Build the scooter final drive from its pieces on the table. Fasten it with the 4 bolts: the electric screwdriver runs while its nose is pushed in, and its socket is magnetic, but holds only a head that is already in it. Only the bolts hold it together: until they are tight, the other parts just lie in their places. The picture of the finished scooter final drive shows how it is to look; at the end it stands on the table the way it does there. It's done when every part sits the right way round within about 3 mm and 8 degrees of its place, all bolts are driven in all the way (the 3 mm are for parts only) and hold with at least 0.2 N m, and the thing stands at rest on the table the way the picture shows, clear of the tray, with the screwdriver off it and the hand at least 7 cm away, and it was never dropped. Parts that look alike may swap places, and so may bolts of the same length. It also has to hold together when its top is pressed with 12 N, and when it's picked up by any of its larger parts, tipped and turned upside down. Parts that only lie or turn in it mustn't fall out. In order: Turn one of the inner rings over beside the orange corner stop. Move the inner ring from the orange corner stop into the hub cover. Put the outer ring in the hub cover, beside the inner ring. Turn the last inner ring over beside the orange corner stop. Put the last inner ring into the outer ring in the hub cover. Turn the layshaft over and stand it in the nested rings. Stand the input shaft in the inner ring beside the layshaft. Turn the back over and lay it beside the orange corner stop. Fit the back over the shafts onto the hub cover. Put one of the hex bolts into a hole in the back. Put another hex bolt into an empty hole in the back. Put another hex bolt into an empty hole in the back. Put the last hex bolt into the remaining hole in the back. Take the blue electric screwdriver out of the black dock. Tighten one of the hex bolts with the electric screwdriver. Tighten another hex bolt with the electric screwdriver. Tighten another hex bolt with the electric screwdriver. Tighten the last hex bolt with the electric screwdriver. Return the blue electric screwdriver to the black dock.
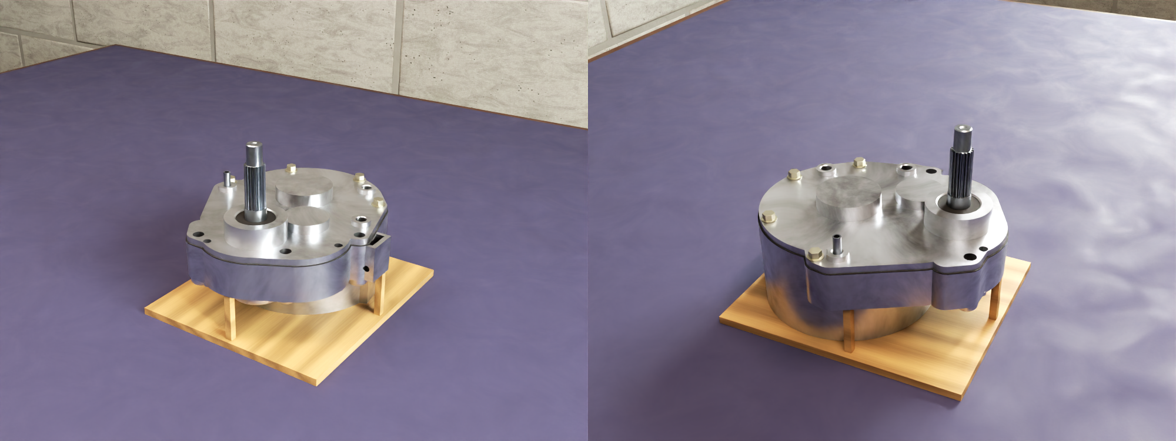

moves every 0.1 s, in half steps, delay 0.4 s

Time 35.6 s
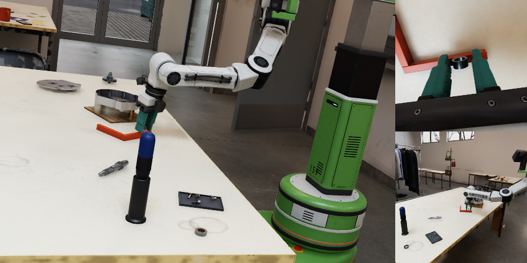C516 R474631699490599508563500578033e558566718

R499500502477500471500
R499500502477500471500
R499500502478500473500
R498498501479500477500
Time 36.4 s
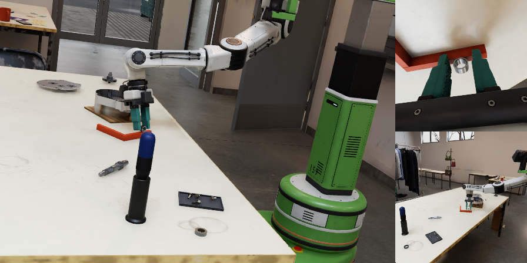C516 R473631699529592475564501577033e535557725

hold
hold
hold
hold
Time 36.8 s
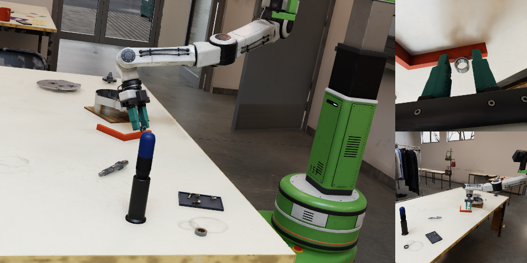C516 R473630699538587468564500577033e529556729

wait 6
R501500502
R501502502
hold
hold
R500500500500500500497
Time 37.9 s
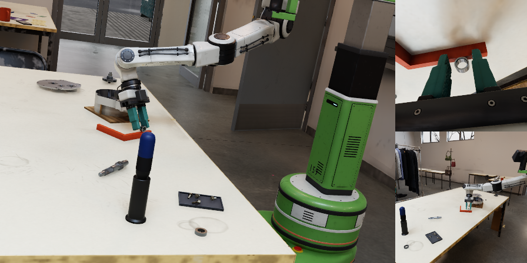C516 R473630700538587468564501577033e529557729

hold
hold
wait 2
R501500502500500500497
hold
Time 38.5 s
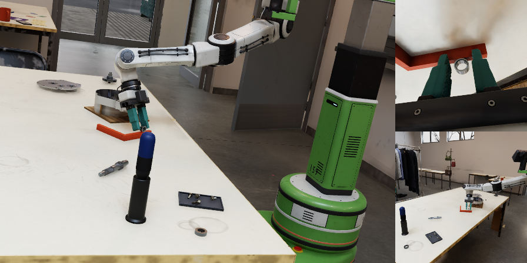C516 R473631700538587468564501577033e529557729

R500498500500500500497
hold
R500498500500500500497
hold
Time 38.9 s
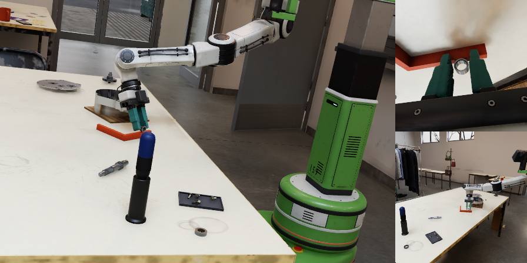C516 R473631700538587468564500577027e529557729

R500500500500500500497
hold
hold
hold
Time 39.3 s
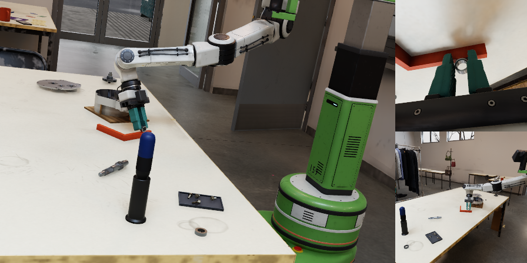C516 R473631700538587468564500577021e529557729

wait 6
R502496499501500502500
R504492499504500505500e516490485
R505486496510500512500
R507486494515500516500
R507490494519500524500
R507494494522500527500
R509496493523500529500
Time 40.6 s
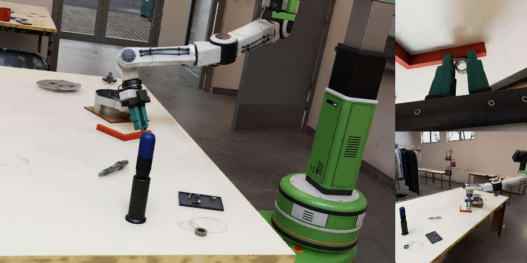C516 R473629699535589470564501577021e532555726

R507498494525500528500
R507498496525500530500
R505498495525500530500
R507498494523500531500
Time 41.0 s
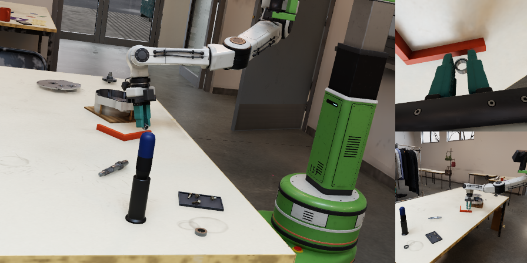C516 R475628698518597484564501577021e545558719

R507498496523500529500
R509498495525500528500
R507498494525500530500e545528504
R507498494525500530500
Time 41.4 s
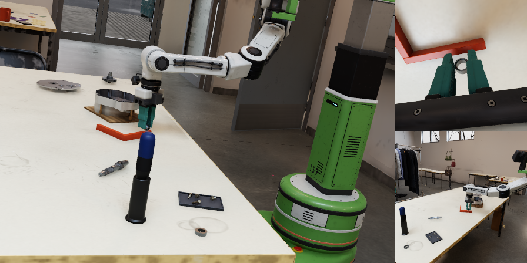C516 R476628697496600502564501577021e558564717

R507496494523498529500
R507498494523498529500
R508498491523500531500
R509500493525500530500
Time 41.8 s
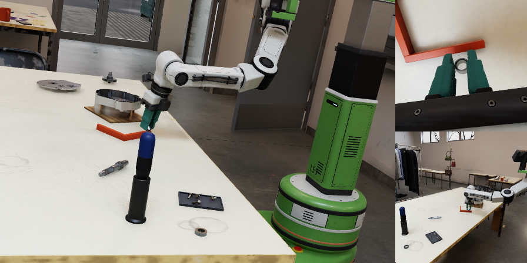C516 R478627696476595519564500577021e567570717

R509500493525500530500
R509502495523500529500
R509506495523500529500
R507512496523500529500
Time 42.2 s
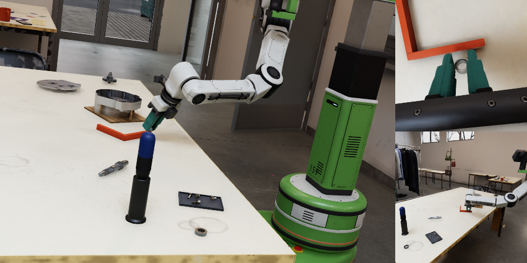C516 R479627694457583535563500578021e573578720

R507516496522500525500
R503520497518500520500
R501520498513500517500
R500518500508500512500
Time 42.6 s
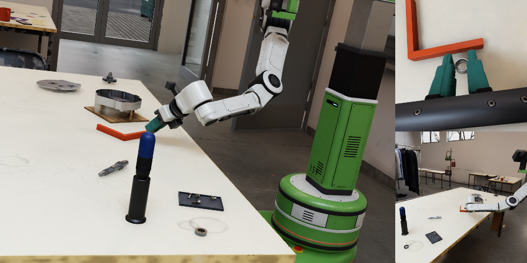C516 R481628693443568546563500578021e573582723

R502512499504500507500
R500506500
hold
hold
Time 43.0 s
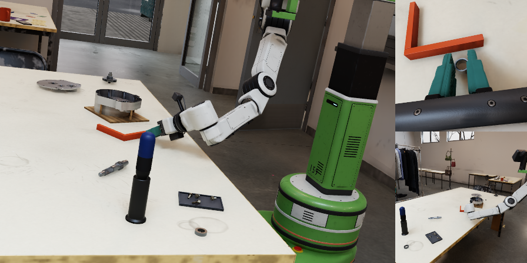C516 R481632693434553554563500577021e569584726

hold
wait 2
R501500502
R500504500
R500506500
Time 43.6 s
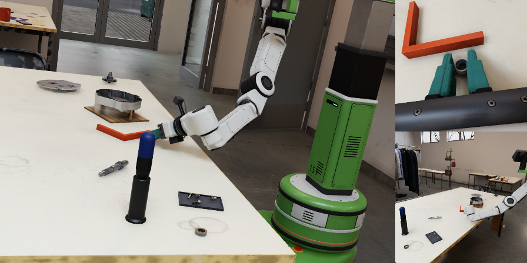C516 R481633693433551554563500577021e567585726

R500500500
hold
hold
hold
hold
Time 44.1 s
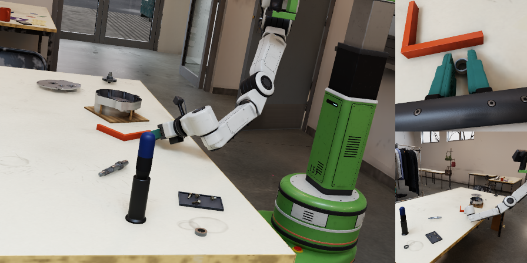C516 R482634693433551555563500577021e567584726

hold
hold
R500500500500500500512
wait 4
R500498500
hold
R500494500499500496500
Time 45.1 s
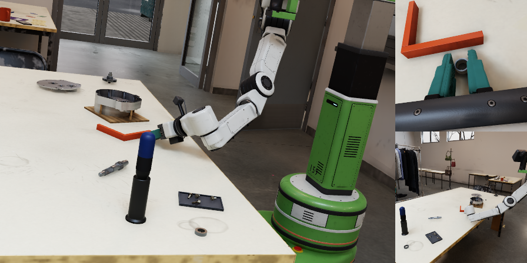C516 R482634693433551554563500577026e567585726

R502490499496500493518
R504486499490500488500
R505488496485500484500
R503490497481500478500
R503492497478500475500
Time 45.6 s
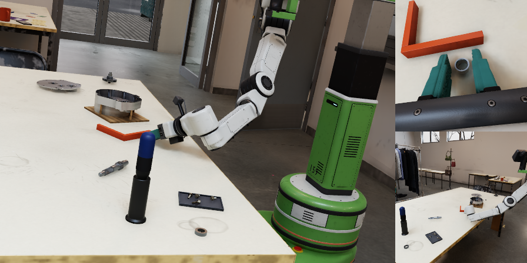C516 R481634693434552554563500577033e567584726

R503492497477500471500
R505494495477500471500
R503494497477500471500
R502494499477500471500
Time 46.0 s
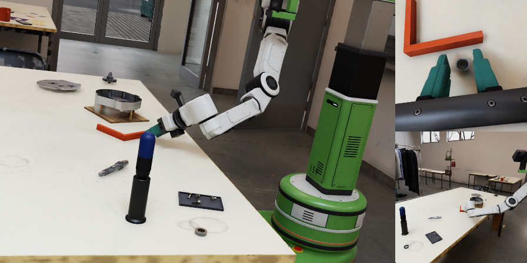C516 R482631692442566547563500577044e573583724

R501492502477500471500
R501492502475500472500
R498490501475500472500e484460480
R499492502477500471500
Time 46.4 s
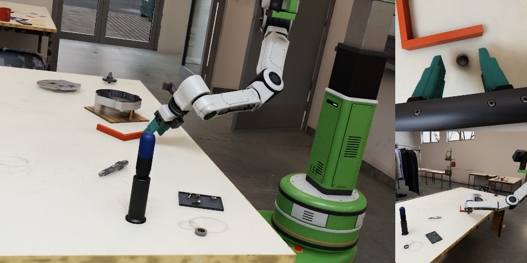C516 R483630691457584534563500578051e573578721

R497492503477500471500
R497494505477500471500
R495494505480500474500
R497494503484500480500
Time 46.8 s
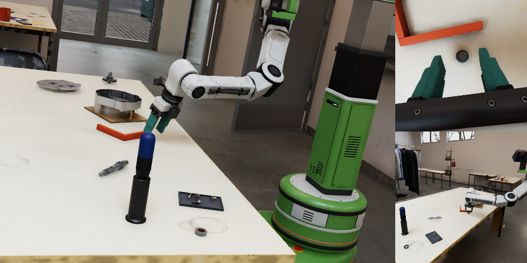C516 R483629692473594521563501578051e572573718

R497496503490500486500
R499498502493502491500
R500500500496500495500
R500498500
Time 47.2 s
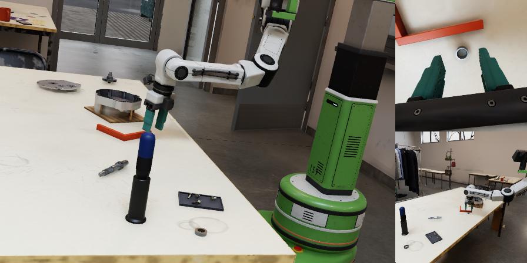C516 R482627692494600504563501578051e563565716

hold
hold
hold
hold
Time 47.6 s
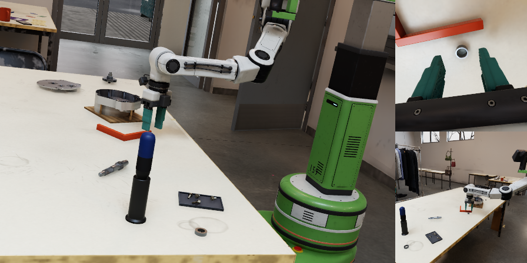C516 R482627693500600499563501577051e561564716

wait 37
R500502500500500500496
R502508499
R504516501
R504524501
R504528499
R504528499500500500496
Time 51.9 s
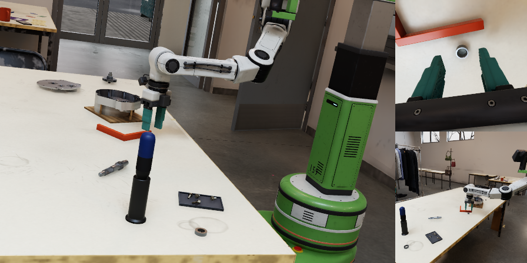C516 R482627693500600499563501578051e561564716

R504522499
R502514499500500500496
R500508500
hold
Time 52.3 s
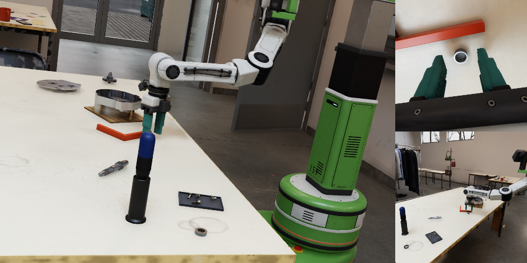C516 R483633692500600500563500578043e561567717

hold
R500498500500500500496
hold
R500498500500500500496
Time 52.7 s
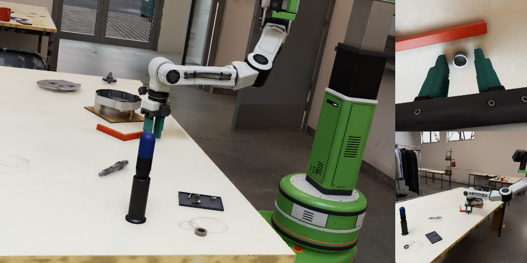C516 R483635692500600500563500578039e561568717

hold
R500500500500500500496
hold
R500500500500500500496
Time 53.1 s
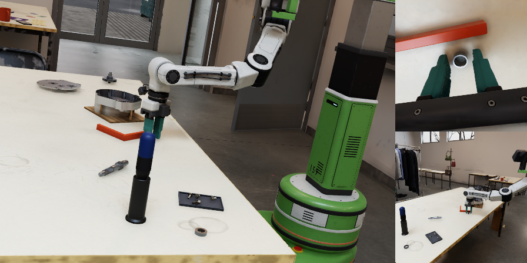C516 R483635692500600500563500578031e561568717

hold
R500498500500500500496
hold
R500498500500500500496
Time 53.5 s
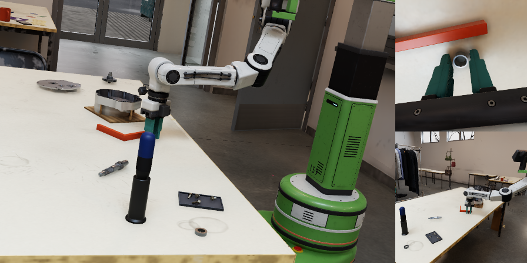C516 R483635692500600500563500578023e561568718

Re501494498
R500500500500500500496
hold
hold
hold
